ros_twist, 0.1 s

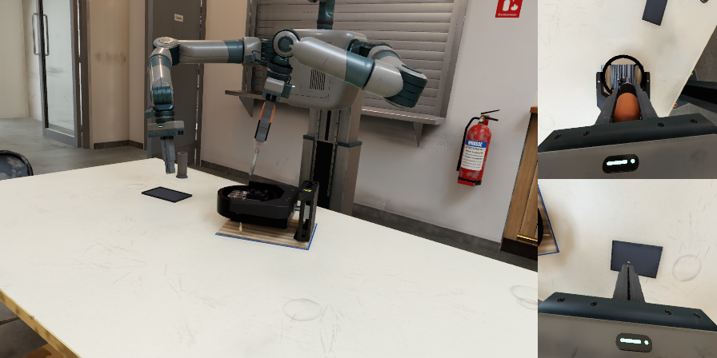R 624 -217 89, 2 23 -97, 14 -97 -22, 2. L 635 179 278, 0 -22 -98, -84 -53 12, 35. Base. Camera 1597 917 475, -78 -57 -26, -60 79 8

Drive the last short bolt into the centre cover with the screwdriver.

right_twist: {linear: {x: 0.018, y: 0.012, z: 0.056}, angular: {x: 0.26, y: -0.32, z: 1.01}}
right_gripper: {position: 0.000}
left_twist: {linear: {x: 0.008, y: -0.254, z: 0.004}, angular: {x: -0.49, y: 0.01, z: 0.00}}
left_gripper: {position: 0.025}
cmd_vel: {linear: {x: 0.000, y: 0.000}, angular: {z: 0.00}}
